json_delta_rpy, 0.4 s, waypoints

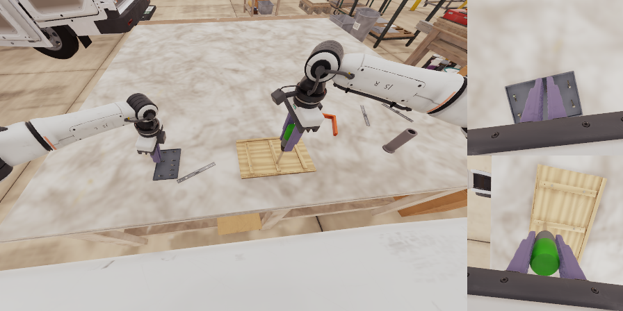R 456 -221 153, 1 1 -100, 100 3 1, 38. L 525 267 32, 2 24 -97, 100 -10 0, 8. Base. Camera 141 -7 564, 56 -6 -82, -11 -99 0

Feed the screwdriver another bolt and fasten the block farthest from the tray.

{"right": {"position": {"x": 0.0, "y": 0.0, "z": -4.0}, "rotation": {"roll": -0.1, "pitch": 0.4, "yaw": -0.2}, "grip": 0.22}, "left": {"position": {"x": -0.2, "y": -2.0, "z": -14.0}, "rotation": {"roll": 0.0, "pitch": 0.0, "yaw": 0.3}}}
